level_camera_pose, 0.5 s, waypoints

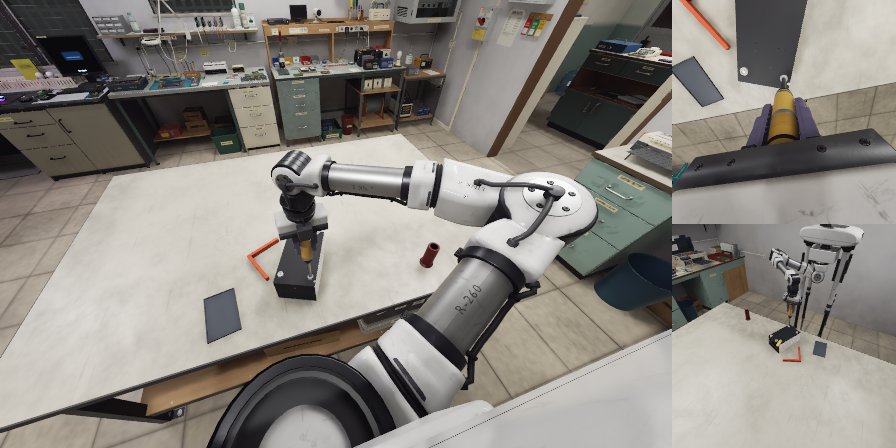R -77 466 359, 0 100 0, 95 0 31, 30. Base. Head -17 47. Camera 715, 0 73 69, 100 0 0
R481616340500600500595500531030 B500500500 E500500

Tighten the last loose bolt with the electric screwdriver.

R481618340500600500595500531001 E501500
